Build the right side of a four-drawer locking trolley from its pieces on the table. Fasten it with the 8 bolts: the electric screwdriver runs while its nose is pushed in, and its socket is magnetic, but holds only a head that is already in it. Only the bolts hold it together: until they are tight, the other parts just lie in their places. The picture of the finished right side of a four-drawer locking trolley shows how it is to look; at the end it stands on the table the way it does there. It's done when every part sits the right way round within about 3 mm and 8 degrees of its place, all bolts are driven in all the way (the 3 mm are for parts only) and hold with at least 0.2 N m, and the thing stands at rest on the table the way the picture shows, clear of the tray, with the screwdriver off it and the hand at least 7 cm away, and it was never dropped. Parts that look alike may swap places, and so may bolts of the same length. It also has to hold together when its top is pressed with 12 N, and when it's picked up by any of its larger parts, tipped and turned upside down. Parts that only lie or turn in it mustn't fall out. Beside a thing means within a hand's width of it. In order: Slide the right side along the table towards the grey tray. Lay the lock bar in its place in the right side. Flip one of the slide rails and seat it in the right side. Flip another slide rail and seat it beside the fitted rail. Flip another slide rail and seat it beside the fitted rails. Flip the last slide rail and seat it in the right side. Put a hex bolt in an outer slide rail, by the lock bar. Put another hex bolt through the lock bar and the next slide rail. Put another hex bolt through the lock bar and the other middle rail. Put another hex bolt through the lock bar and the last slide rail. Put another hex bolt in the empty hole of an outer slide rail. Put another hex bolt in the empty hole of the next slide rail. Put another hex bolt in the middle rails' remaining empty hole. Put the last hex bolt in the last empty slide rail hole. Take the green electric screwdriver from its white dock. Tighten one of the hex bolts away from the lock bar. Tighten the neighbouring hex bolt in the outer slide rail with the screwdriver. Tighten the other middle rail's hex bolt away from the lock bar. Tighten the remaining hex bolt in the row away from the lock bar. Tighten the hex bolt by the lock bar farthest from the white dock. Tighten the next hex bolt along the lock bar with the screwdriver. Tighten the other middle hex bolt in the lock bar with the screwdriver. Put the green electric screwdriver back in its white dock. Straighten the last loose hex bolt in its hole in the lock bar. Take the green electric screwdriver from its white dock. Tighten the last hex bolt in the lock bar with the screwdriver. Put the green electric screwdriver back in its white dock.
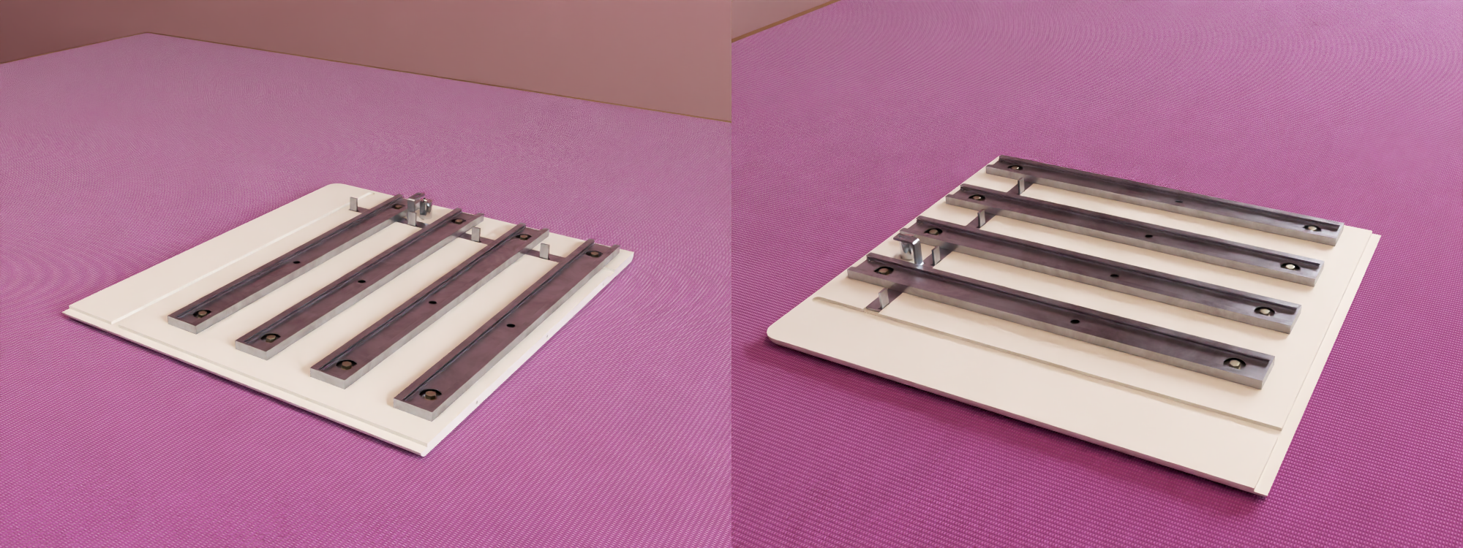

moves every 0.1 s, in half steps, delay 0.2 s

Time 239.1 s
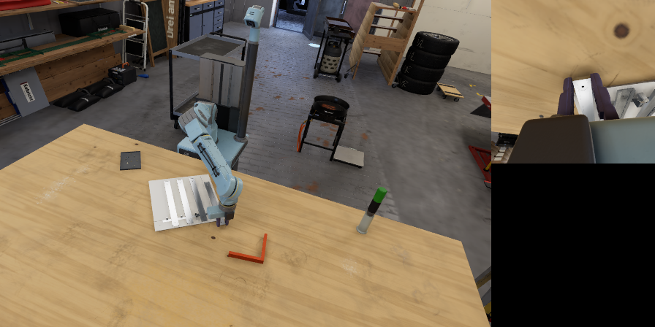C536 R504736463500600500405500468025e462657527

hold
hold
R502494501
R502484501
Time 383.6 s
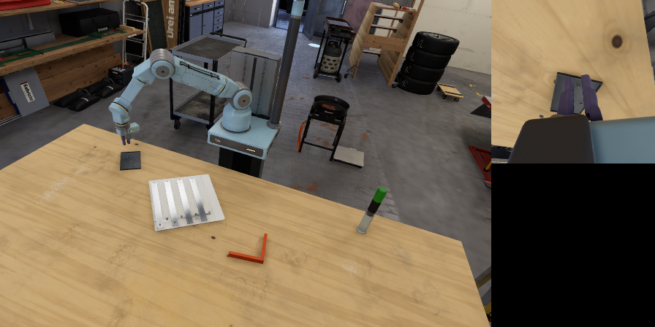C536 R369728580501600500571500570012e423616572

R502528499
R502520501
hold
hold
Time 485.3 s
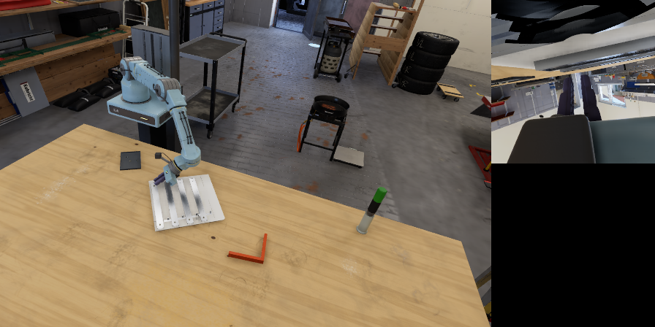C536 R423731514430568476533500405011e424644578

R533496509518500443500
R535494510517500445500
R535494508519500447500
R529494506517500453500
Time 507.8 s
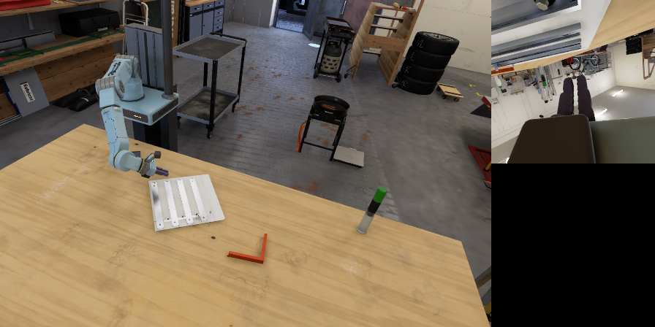C536 R436720517583549528468500595006e368646563

hold
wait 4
R500508500
R500518500
R501528498
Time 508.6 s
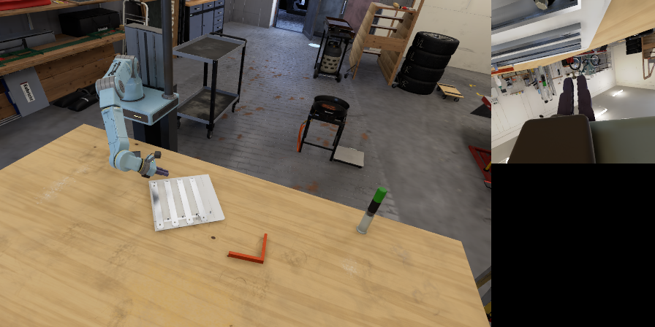C536 R436720517583549528468500595006e368646563

R501534498
R502530499
R502526501
R500516500
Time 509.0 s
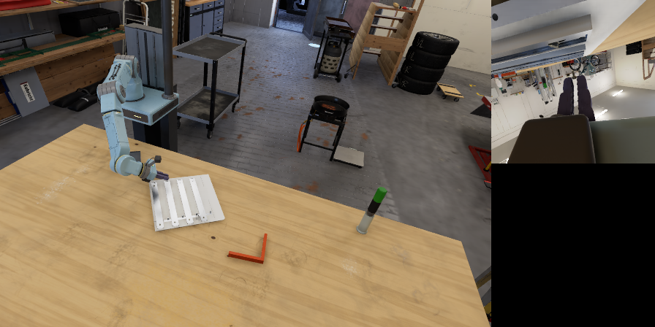C536 R436727517583549528468500595006e369653562

hold
hold
hold
hold
hold
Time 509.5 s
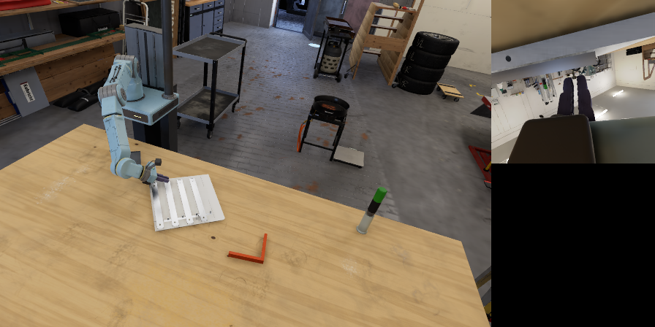C536 R436729517583549528468500595006e369655562

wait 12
R500502500
R500510500
R498516501
R498514501
R500508500
R500506500
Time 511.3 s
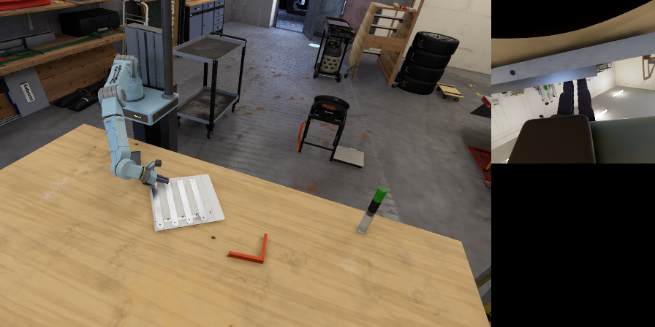C536 R436732517583549528468500595006e369657562

R499506502
hold
R500500500
hold
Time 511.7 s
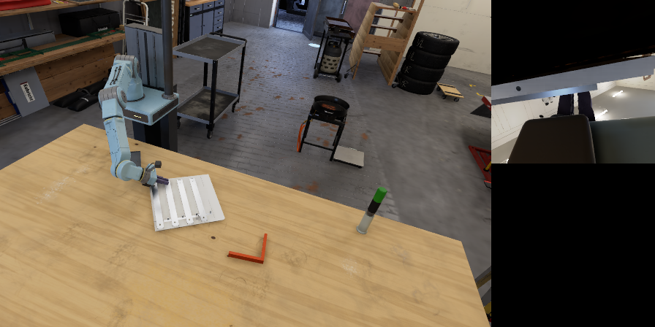C536 R436733517583549528468500595006e369658562

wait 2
R500504500
R500508500
R502508501
R504506501
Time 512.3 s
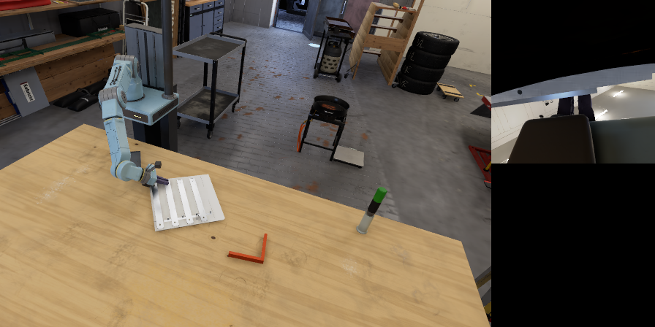C536 R436734517583549528468500595006e369659562

hold
R501504502
R499504504
R497502503
R496502501
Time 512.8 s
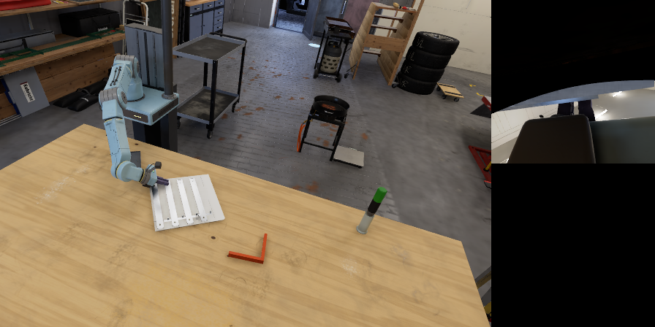C536 R436734517583549528468500595006e369659562

R496504499
hold
R497504497
R499504496
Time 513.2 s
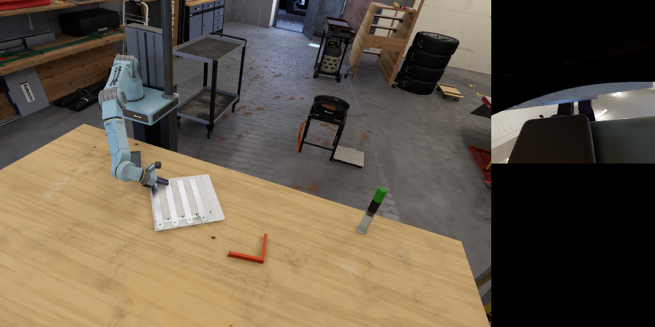C536 R436734517583548528468500595006e369659562

hold
R501502498
R502502499
R502502501
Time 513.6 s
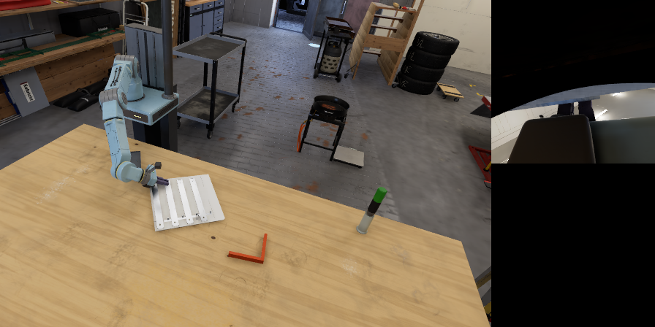C536 R436734517583548529468499595006e370660562

hold
R499504502
hold
R499502504
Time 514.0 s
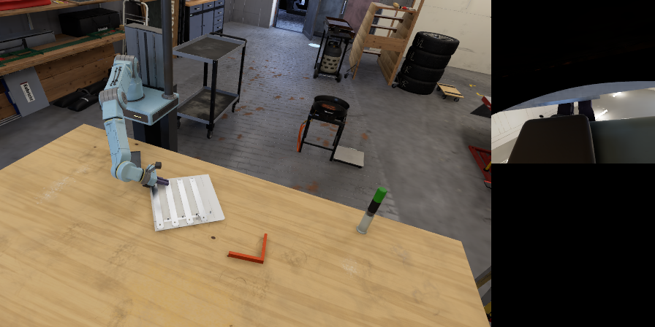C536 R436734517583549528468500595006e369659562

R497502503
R498504501
R500504500
hold
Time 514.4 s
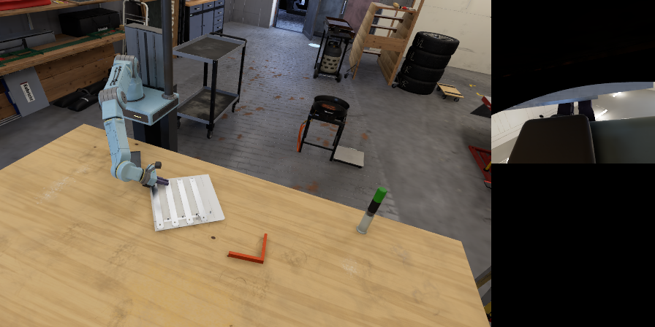C536 R436734517583548528468500595006e369659562

hold
hold
hold
hold
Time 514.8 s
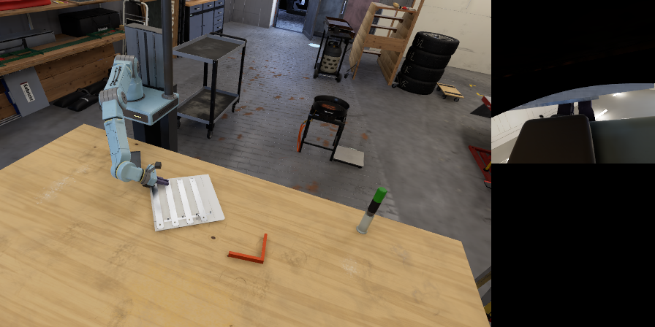C536 R436734517583549528468500595006e369659562

R500502500
hold
R500500500
hold
R500500500500500500515
R500500500500500500503
hold
R500500500500500500497
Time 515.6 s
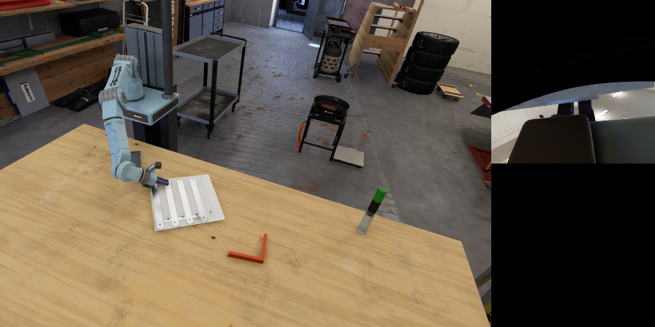C536 R436734517583549528468500595009e369659562

hold
hold
hold
hold
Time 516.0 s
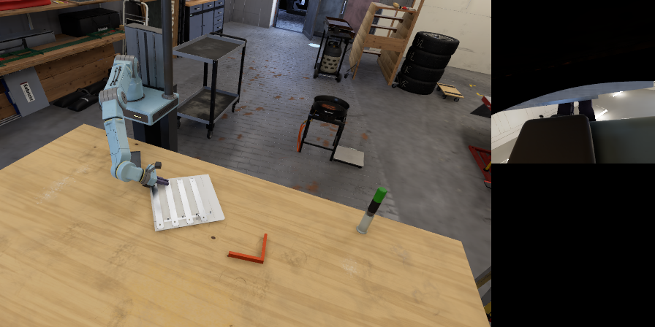C536 R436734517583549528468500595006e369659562

hold
R500500500500500500505
hold
hold
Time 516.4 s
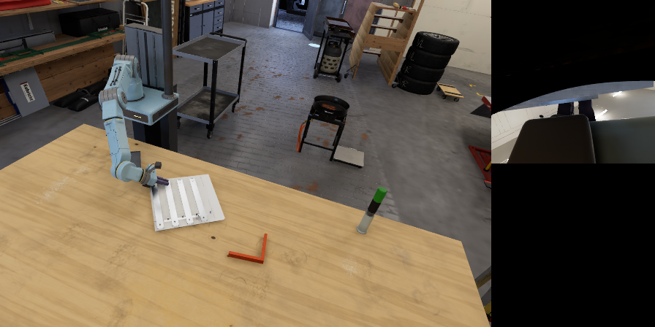C536 R436734517583549528468500595011e369659562

hold
hold
hold
hold
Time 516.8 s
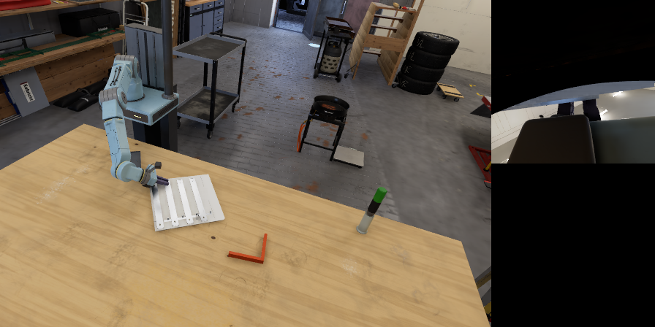C536 R436734517583549528468500595011e369659562

hold
hold
hold
R501498498
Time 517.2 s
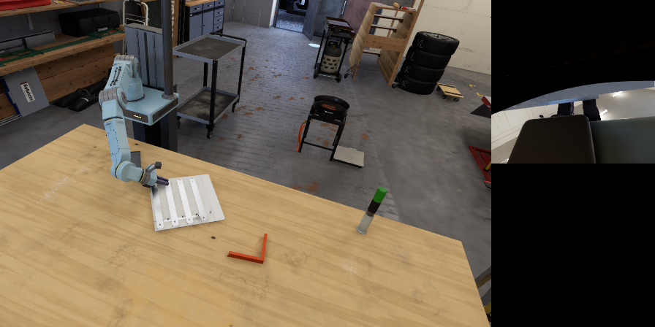C536 R436734517583549528468500595011e369659562

R501492498
R501488498
R501486498
R497492497496500507500
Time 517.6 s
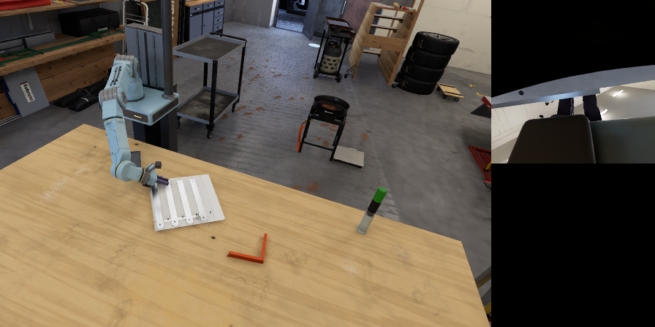C536 R436733517583549528468500595011e369659562

R492496498494500515500
R486498498493500527500
R477500494487500540500
R471496492482500549500
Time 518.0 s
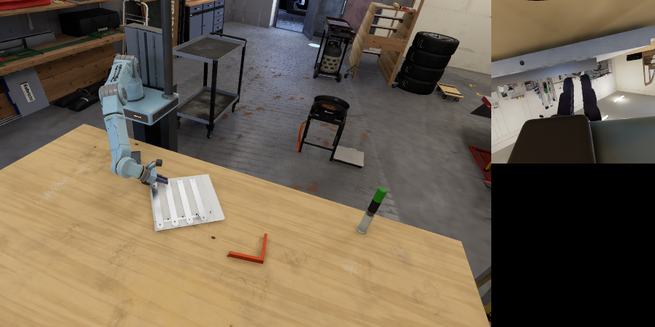C536 R434731516576559526468500595011e371651563

R467496493483500553500
R467496493483500555500
R467496491481500555500
R467494491481500553500
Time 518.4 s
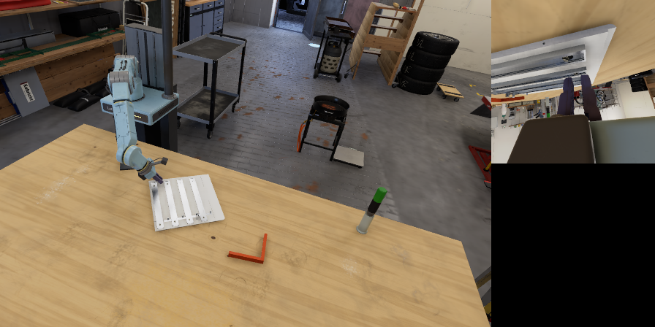C536 R428731514552583518468500595011e379640566

R469494491484500550500
R477494494487500538500
R485496496490500528500
R492498498496500515500
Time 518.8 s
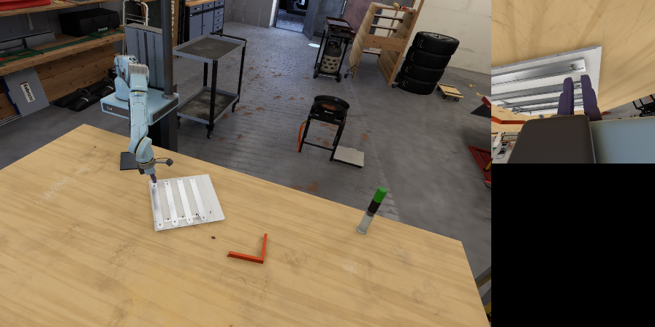C536 R421729512515599505468500595011e397631574

hold
R498502499
hold
hold
hold
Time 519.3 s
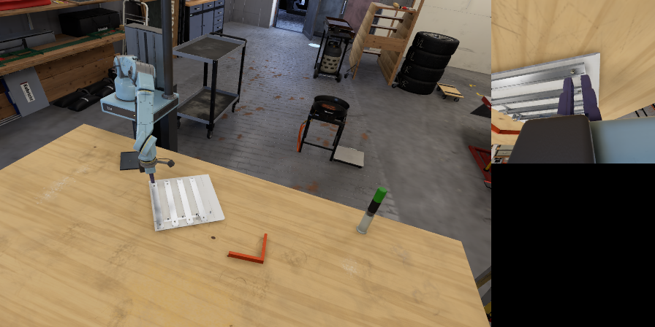C536 R420729512509600503468500595011e400631576

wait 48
R499490504500502500500
R498478508500506500500
R490480528499522502500
R481494555499538504500
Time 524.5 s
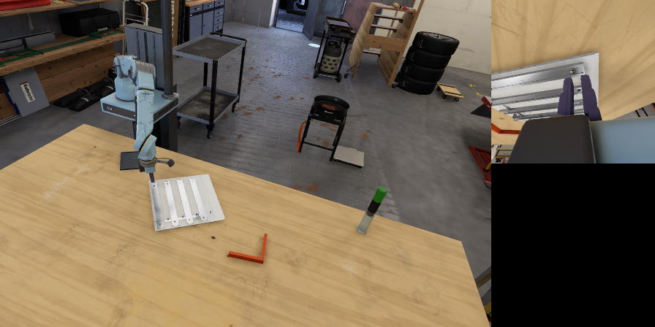C536 R420728513509600503469500595011e400631576

R478502573498550506500
R475506582500556506500
R472506586500558506500
R469506583501558504500
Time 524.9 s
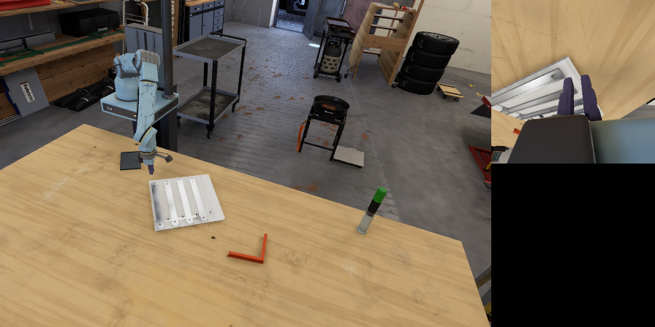C536 R415727528505600500505500600011e405617584

R470506579503554505500
R473506574503550505500
R480504557503540505500
R485502539501528502500
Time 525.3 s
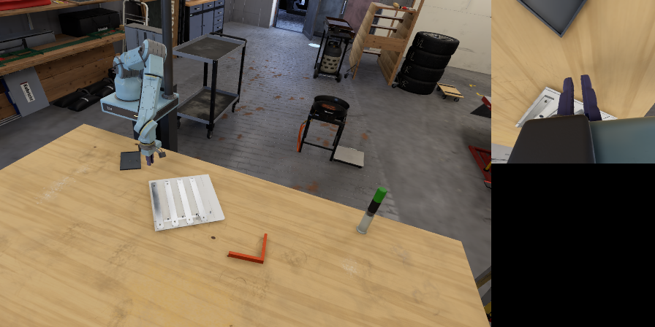C536 R409728545502600499545500589011e410610592

R493502519502514501500
R496500507
hold
R500500500
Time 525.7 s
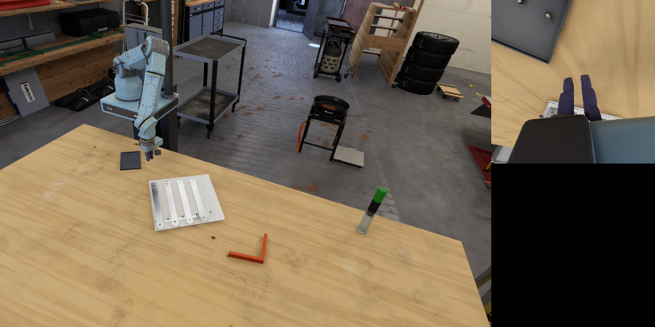C536 R406728550500600500557500582011e411608594

hold
B500497500
B499486500
B499471500
B500458500
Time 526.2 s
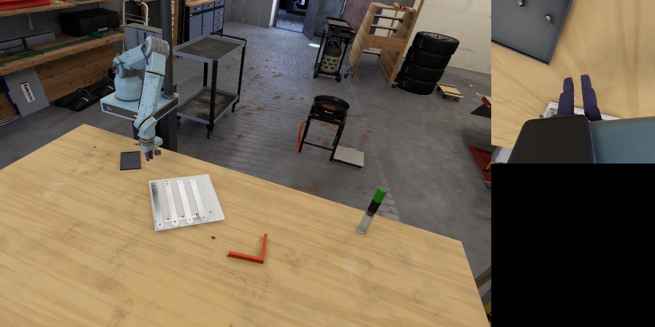C536 R406728551500600500556499583011e411608594

B500450500
B500448500
B500452500
B500461500
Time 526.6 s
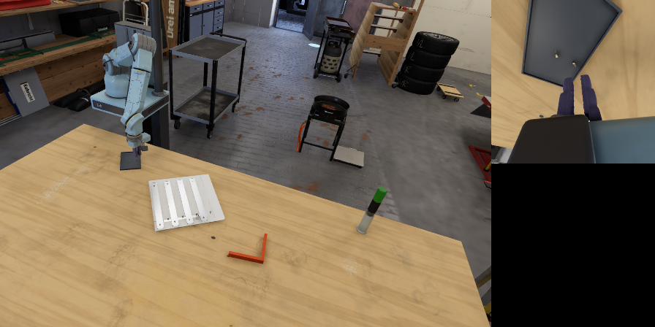C536 R385728558500600500556500583011e390608602

B500477500
B500491501
hold
hold
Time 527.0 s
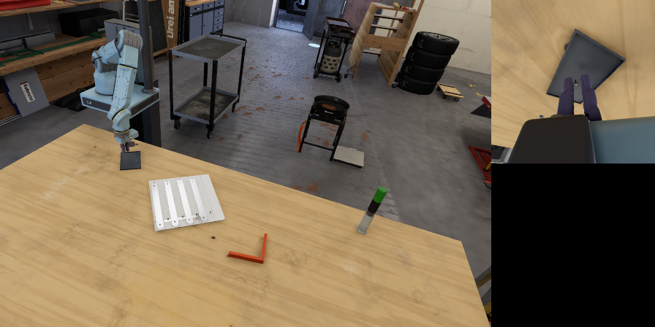C536 R374728562501600500556499583011e379608606

hold
hold
hold
hold
hold
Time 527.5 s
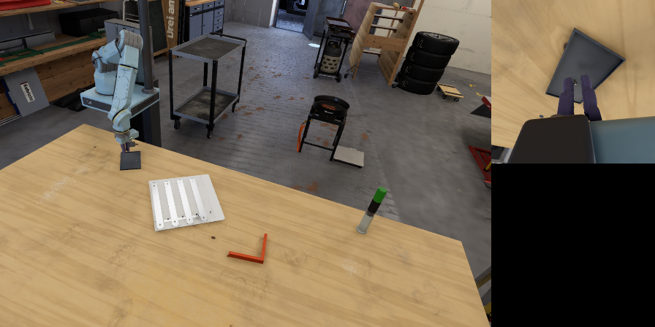C536 R374728562500600500556499583011e380608606

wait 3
R500508500
R498520499
R496526499
R496526499
R498518499
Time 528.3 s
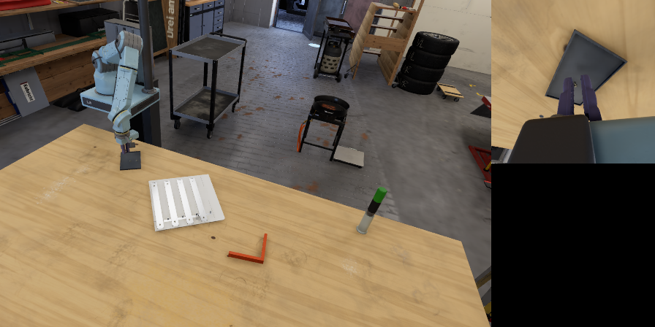C536 R374731562500600500556499583011e379611604

hold
hold
R500500500
hold
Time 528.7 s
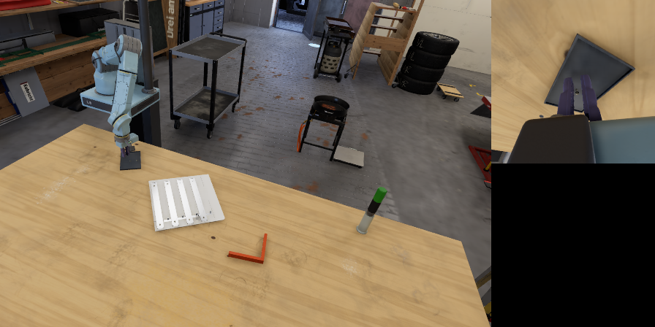C536 R374734562500600500556499583011e379613603

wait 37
R508500492503500505500
R519500483506500510500
R532502476508500515500
R533500470512500518500
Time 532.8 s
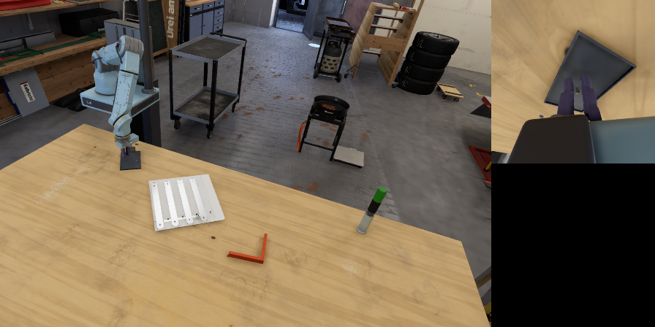C536 R376734560497600503556500583011e383616605

R528502473510500515500
R523506477509500513500
R512508487506498510500
R505512495
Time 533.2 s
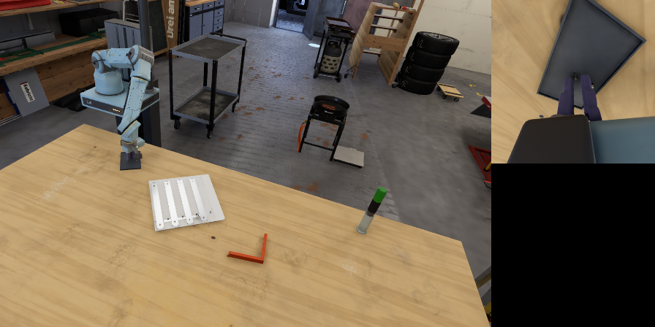C536 R382735555486598510556500583011e391626607

R500512500500500500500
R498510501
R498506501
R500502500
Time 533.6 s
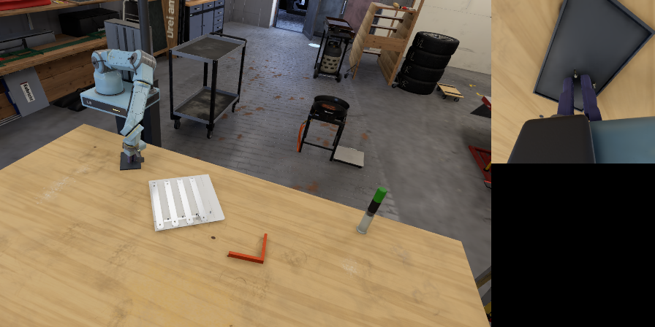C536 R382737554484598511556500583011e392629606

hold
hold
hold
hold
R500504500
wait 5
R501504498
R501502498
hold
hold
R500504500
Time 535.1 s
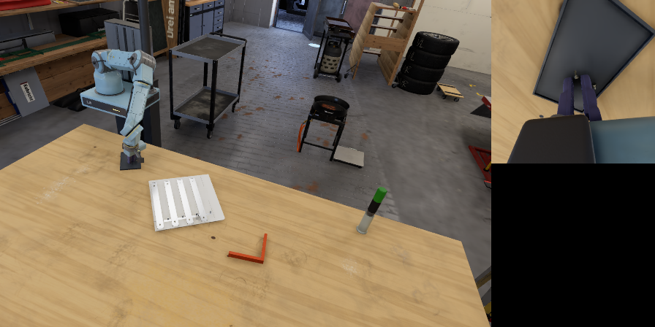C536 R382737554484598511556500583011e392630606

hold
hold
hold
hold
R500506500500500500494
R500506500500500500494
R500506500500500500494
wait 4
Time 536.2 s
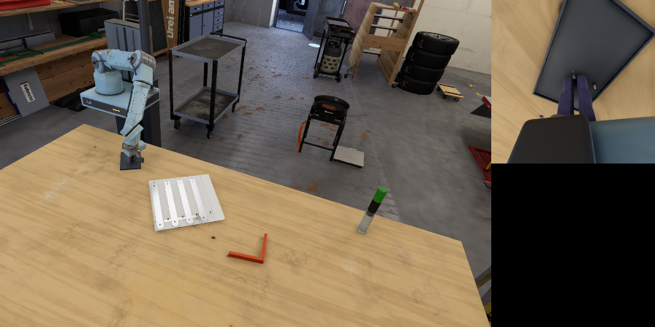C536 R382737554484598511556500583006e392630606

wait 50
R500502500
R500488500
R502470501498500499500
R507448496495496495500
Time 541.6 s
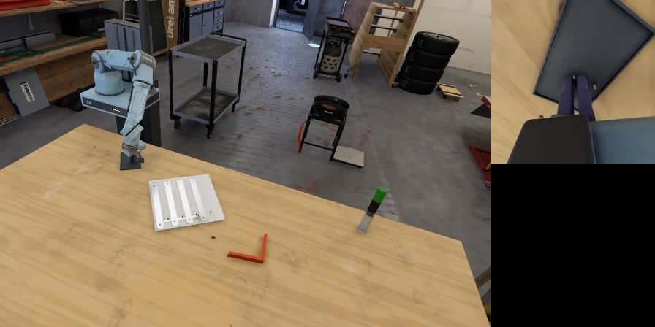C536 R382736554484598511556500583006e392629606

R515442490493490488500
R531460478486478475500
R548480468481470464500
R555492466483466456500
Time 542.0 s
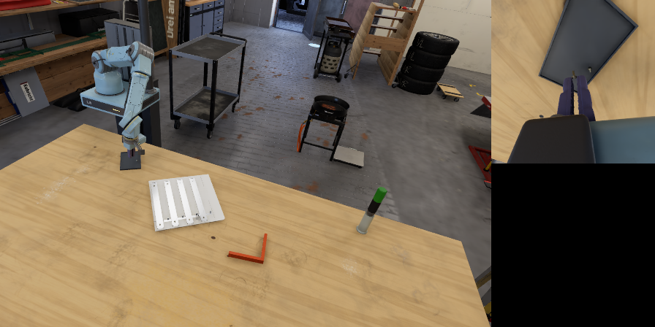C536 R386726551494600503548500588006e388618608

R557494466484464452500
R557494466485462450500
R560492465487462449500
R557492466494464448500
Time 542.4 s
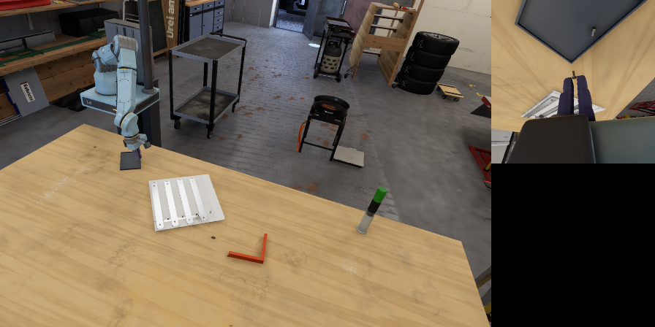C536 R399724544529596494522499597006e370612596

R559492467496462447500
R559492469500462446500
R556492470504464449500
R553492473506466450500
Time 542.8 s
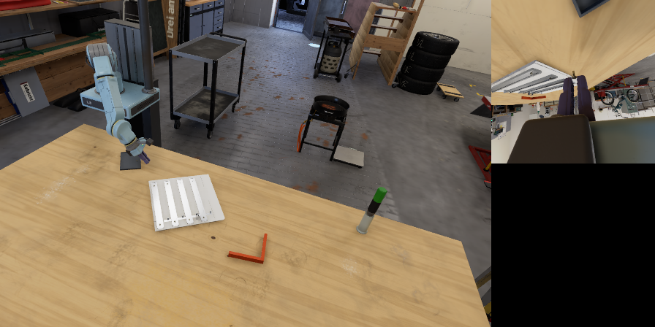C536 R410723538559581502498500600006e354619585

R543494479508468457500
R531494484509476467500
R522496489507484475500
R511498497504490487500
